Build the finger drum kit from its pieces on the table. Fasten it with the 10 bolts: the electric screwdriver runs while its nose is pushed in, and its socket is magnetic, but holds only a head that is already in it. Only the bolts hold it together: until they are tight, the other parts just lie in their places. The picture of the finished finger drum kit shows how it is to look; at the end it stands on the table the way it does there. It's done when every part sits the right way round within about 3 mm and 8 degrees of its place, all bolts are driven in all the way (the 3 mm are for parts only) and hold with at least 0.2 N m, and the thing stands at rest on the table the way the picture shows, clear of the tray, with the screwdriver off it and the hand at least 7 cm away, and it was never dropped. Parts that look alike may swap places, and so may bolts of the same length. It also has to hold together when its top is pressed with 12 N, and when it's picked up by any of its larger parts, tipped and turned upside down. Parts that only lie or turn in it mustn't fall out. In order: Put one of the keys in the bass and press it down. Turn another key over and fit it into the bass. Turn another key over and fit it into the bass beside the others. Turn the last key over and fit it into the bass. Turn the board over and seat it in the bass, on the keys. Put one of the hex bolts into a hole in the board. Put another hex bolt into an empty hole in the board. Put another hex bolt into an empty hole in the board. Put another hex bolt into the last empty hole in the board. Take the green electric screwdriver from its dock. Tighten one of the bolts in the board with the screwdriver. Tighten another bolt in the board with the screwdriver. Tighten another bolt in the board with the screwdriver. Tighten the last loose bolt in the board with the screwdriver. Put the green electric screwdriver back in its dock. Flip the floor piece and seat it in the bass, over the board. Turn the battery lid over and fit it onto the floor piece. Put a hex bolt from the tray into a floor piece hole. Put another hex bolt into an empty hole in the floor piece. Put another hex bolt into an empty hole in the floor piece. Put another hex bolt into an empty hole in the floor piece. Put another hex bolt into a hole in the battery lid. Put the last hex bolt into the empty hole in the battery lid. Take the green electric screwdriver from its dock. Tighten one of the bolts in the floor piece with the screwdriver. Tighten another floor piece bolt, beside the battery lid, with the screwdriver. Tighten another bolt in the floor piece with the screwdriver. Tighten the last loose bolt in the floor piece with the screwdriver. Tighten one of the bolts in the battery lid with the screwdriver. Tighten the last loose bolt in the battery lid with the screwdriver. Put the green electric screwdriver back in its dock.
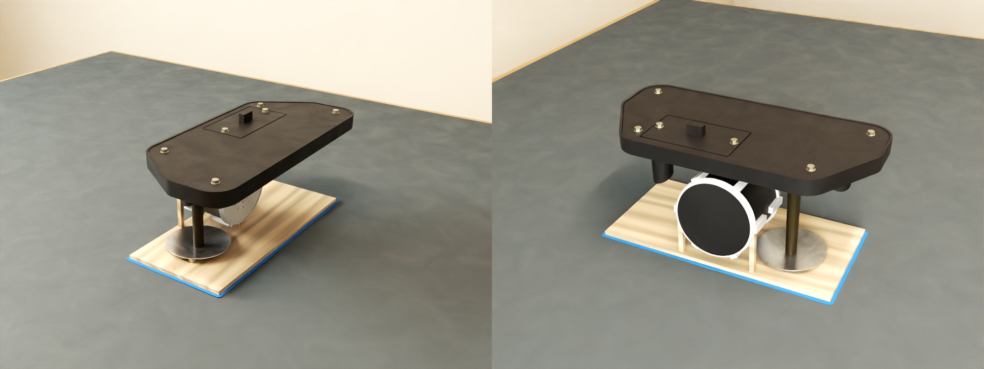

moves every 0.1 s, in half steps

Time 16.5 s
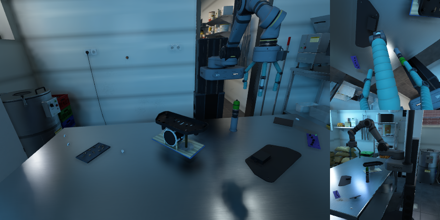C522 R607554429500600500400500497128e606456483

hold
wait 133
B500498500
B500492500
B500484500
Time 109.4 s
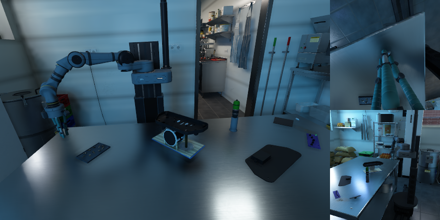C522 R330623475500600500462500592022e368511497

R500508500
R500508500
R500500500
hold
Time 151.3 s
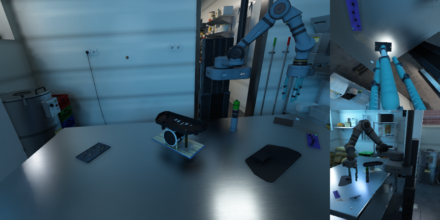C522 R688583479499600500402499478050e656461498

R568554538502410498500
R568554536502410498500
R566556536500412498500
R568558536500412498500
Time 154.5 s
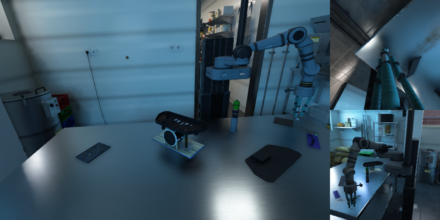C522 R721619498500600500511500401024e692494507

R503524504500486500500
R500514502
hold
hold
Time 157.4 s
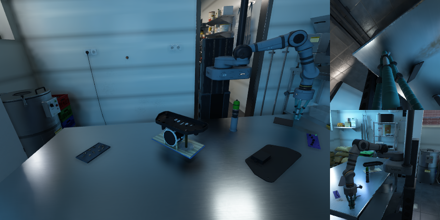C522 R722624498500600500516500401013e693499506

R500500500500500500506
hold
hold
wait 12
R500498500
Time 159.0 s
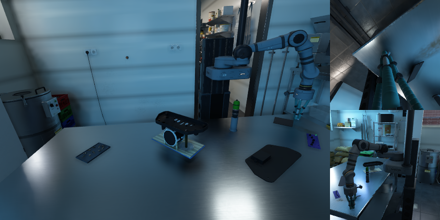C522 R722624498500600500516500401013e693499506

R500486500498498500500
R500472500498492502500
R500474500496464509500
R498486498493432518500
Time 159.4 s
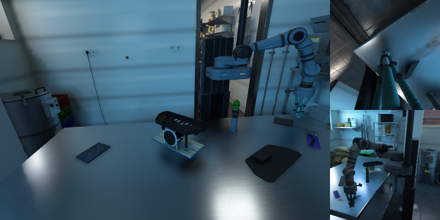C522 R721619498498600499528499404013e693495508

R499492496490418522500
R501494496488416523500
R499494496487418525500
R497494496485418529500
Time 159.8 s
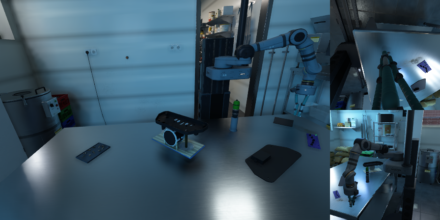C522 R721618497485598486579503439013e699497515

R499494496484420532500
R501494496482422532500
R499494494480424534500
R499496494479426539500
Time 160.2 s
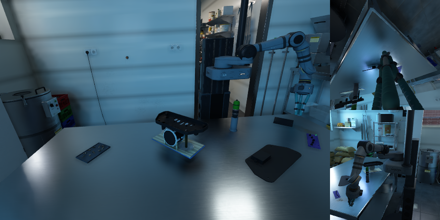C522 R721616496477590463597521491013e706500526

R503498493477428541500
R502500491475430541500
R502500491476434543500
R501500494474436546500
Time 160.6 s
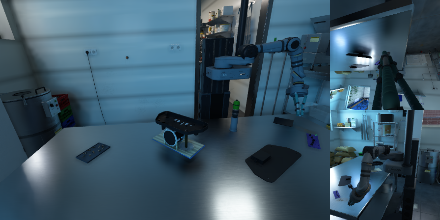C522 R721616494477574437579552533012e711508540

R501500496470438547500
R504502497468440547500
R504502497466444547500
R504502497464446548500
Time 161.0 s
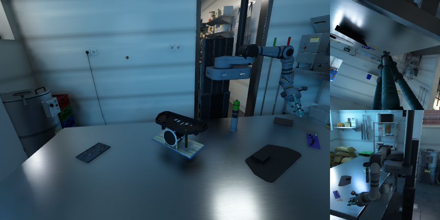C522 R722616493487551415536582544012e714522553

R504506497466452543500
R502510500469460539500
R500516500478474525500
R500522500492490510500
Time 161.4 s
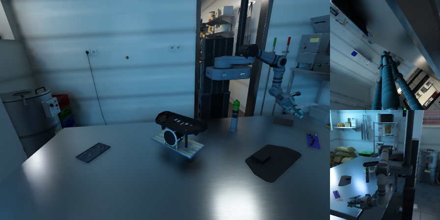C522 R722618493502529404500596529012e712538561

R500516500
hold
hold
hold
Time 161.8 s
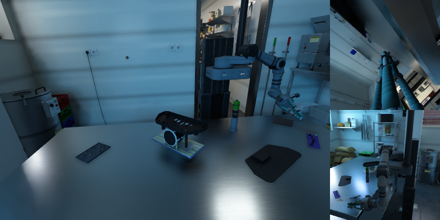C522 R722620493503529404499596529012e711540561

R500502500
hold
R498504500
R498506502
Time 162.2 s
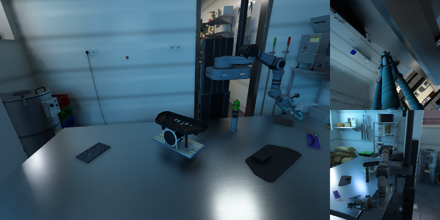C522 R722620493503529404499596529012e711541561

R499506504
R499506506
R500504508
R502502508
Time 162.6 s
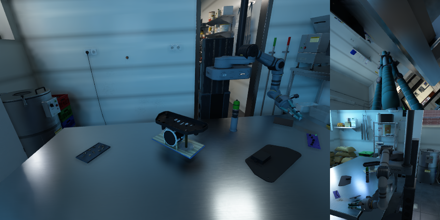C522 R722621494503529404499596529012e711542563

R501502506
R501504506
R500504508
R500504508
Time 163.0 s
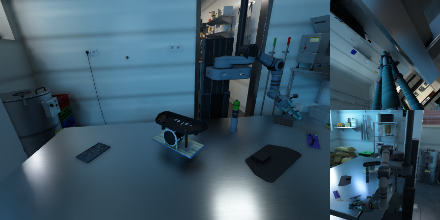C522 R722622496503529404499596529012e710542564

R499504506
R499504506
R500504508
R500504508
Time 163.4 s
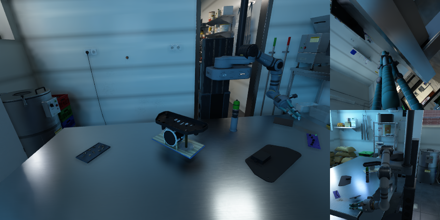C522 R722622497503529404499596529012e710543565

R499504506
R499504506502500500514
R499502504502500500510
R500498502
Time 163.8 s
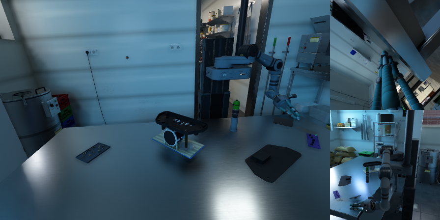C522 R722623498503529404499596529018e710543566

hold
R500496500
hold
hold
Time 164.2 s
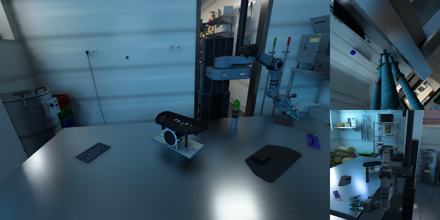C522 R722622498503530405499596530022e710542566

hold
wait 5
R500498500500500500522
R500488498502504500500
R500478498508510500500
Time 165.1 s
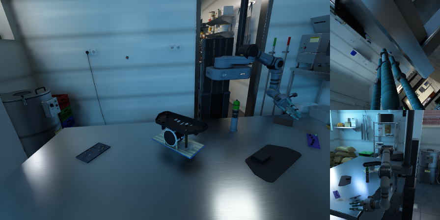C522 R722620498501531405500595531034e711540566

R496482499522524500500
R496490501536536499500
R496496501544542496500
R494500501548544493500
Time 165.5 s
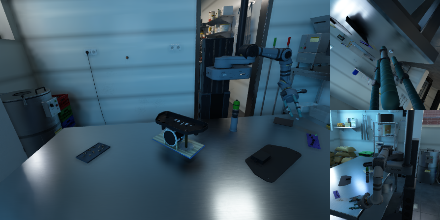C522 R721618499479555420513583554044e716524557

R494500503549542489500
R496498503550540484500
R499498504549540480500
R501498504548540476500
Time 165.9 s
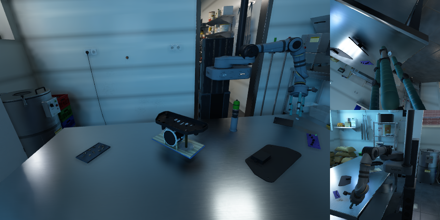C522 R720618500468582453541557572044e715508539

R500498502546540473500
R502498502545540469500
R504496501542542463500
R504494499535542461500
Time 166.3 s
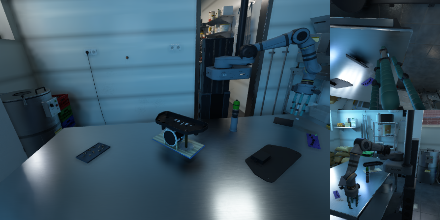C522 R721617500483598489572521566044e707495519

R505496493525538462500
R504500491516530468500
R503502493509518482500
hold
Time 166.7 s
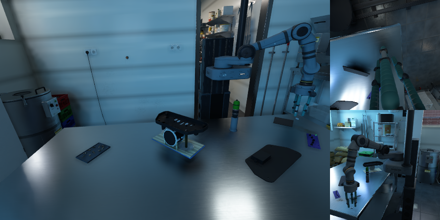C522 R722617499500600500585500553044e699490509

hold
hold
hold
hold
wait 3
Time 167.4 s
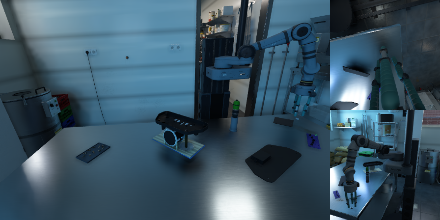C522 R722617499500600500585500553044e699490508

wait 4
R500502500500500500481
R498516502
R499530506
R499532506
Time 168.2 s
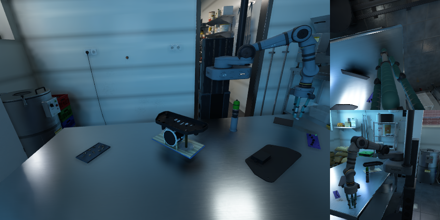C522 R722621500500600500585500553025e700492508

R498526502
R500516500
hold
hold
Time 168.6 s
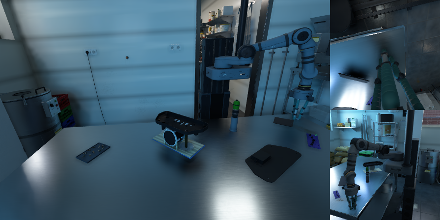C522 R721624500500600500585500553025e701496508

R500500500500498500493
hold
hold
hold
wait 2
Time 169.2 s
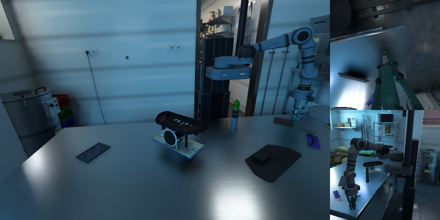C522 R721624500500600500584500554018e701496508

R500500500500500500491
R500498500
hold
R500498500
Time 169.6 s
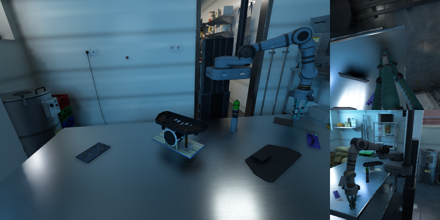C522 R721624500500600500584500554014e701495508

hold
hold
R500500500500500500490
hold
hold
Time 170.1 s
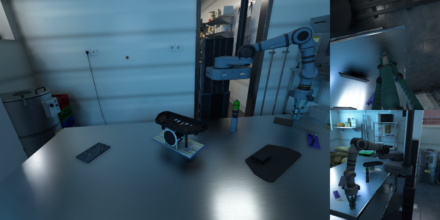C522 R721624500500600500584500554014e701495508

hold
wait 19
R500486500500502500500
R500464502500504500500
R498442500500512500500
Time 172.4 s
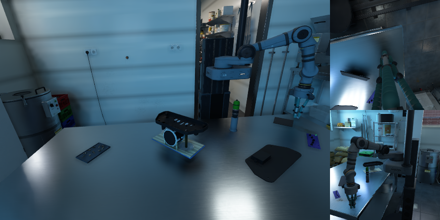C522 R722620500500600500585500552014e700492508

R493424497500520500500
R476416492500528502500
R457416486500534502500
R439426481500536502500
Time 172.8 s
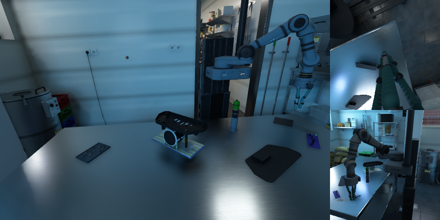C522 R717602499501600500594499535014e691476509

R424436478500538502500
R413448474500540502500
R409458471502540502500
R407464471502542502500
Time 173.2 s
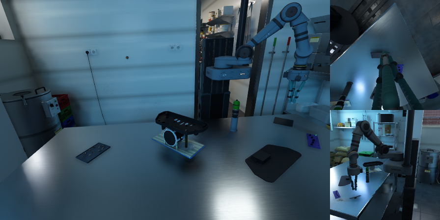C522 R699590493501600499600499506014e676463506

R405468472503544504500
R405472472501544504500
R406474469500546502500
R404474468500548502500
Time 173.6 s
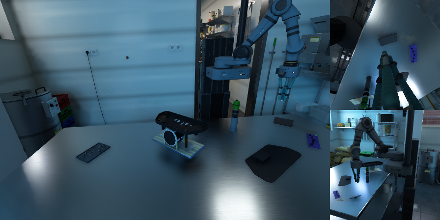C522 R679583487501600500596499472014e659456502

R404474470500548502500
R405474472500548502500
R405474472500548502500
R403474472500550502500
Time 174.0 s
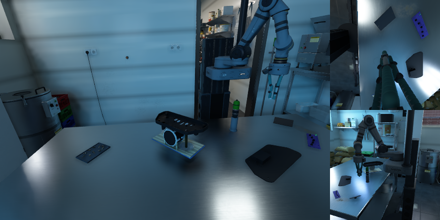C522 R658578480500600500579500439014e641451501

R405472472500550502500
R403472470500552502500
R403474470500552502500
R405476472500552502500
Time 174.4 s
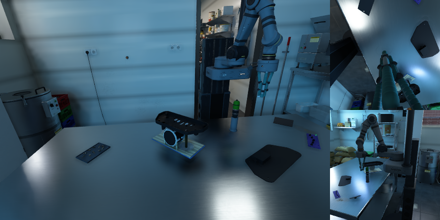C522 R636571474501600500550500413014e624447503

R409474471500552502500
R409472471498552502500
R407474471498552502500
R404474468500552502500
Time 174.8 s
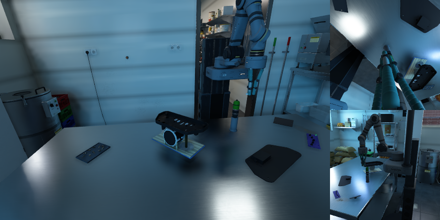C522 R616565468500600500512500401014e612446505

R406474467500550502500
R406472467500552502500
R406472469500552500500
R407474471500550500500
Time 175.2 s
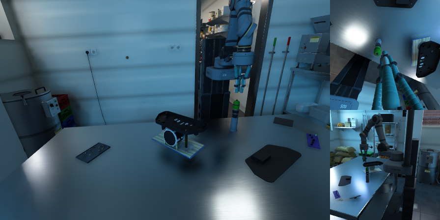C522 R595559461501600500472501404014e601447504

R404476470498550502500
R406476469498550502500
R406476469500550502500
R404476470500548502500
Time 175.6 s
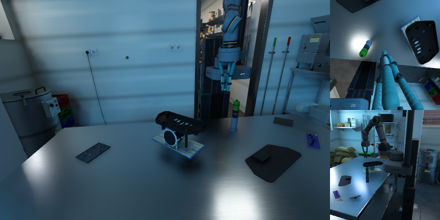C522 R574554454500600501438501422014e591448501

R404476470498546500500
R405476472498546500500
R405480472500546502500
R404490470500546502500
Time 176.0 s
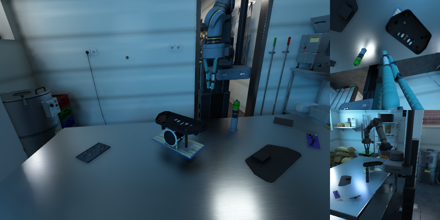C522 R553548448501600501414501449014e580453495

R404504468498542502500
R409526471498542502500
R420550475498540500500
R439572479496538503500
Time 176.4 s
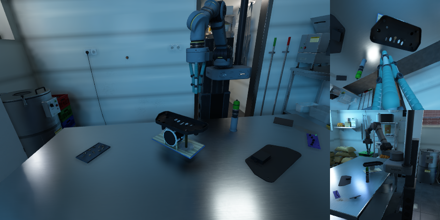C522 R534554442501600502402501479014e566463487

R460588483496538503500
R480594490496536503500
R493596495498532502500
R500590498498528502500
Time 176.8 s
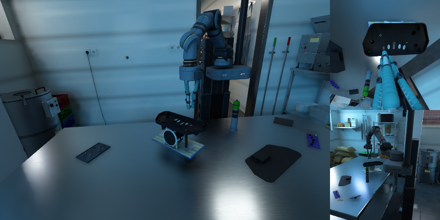C522 R527574440501600501400501507014e559473481

R504576497498524500500
R504560497498516500500
R502548500
R502530500
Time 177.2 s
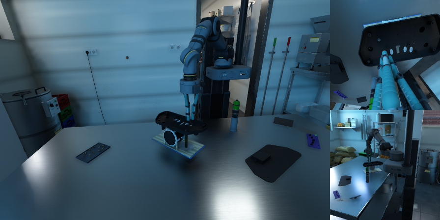C522 R527588440500600500402500519014e557480477

R502512500500502500500
hold
hold
hold
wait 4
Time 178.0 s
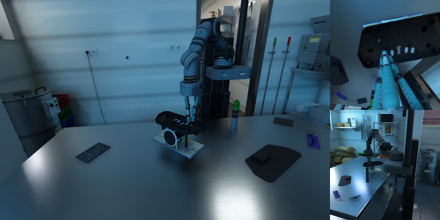C522 R528589439500600500402500520014e557481476

hold
R500502500
R500506502
R500508502
R500510502500502500500
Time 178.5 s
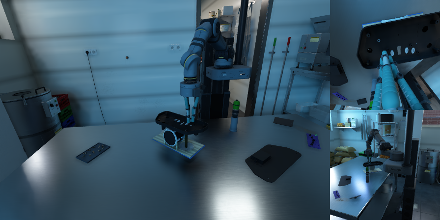C522 R528591440500600500402500520014e557481476

R501510504
R501510504500502500500
R498510502
R498510502500502500500
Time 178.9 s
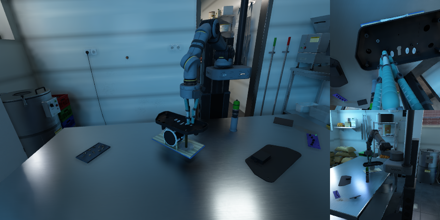C522 R528593440500600500402500521014e556482476

R500508502
R500508502
R500508500
R500508500
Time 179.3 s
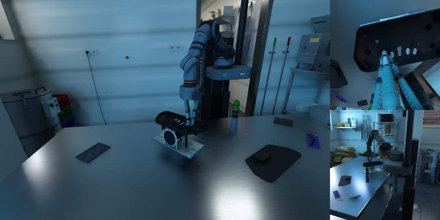C522 R528595441500600500402500522014e556483476

R500508500
R500510500
R500500500
hold
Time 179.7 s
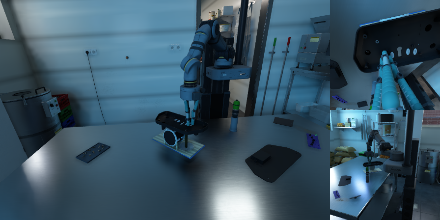C522 R527595441500600500402500522014e556483476

hold
hold
hold
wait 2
R502502500
